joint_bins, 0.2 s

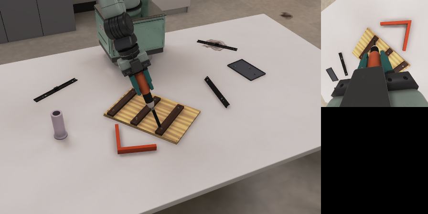R joints 42 40 26 116 14 15 -30, 473 -131 173, 32 24 -92, -6 -96 -28, 35. Camera 1382 -508 884, -70 34 -63, 42 91 2

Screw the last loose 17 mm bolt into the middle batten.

121 123 121 127 128 133 134 0
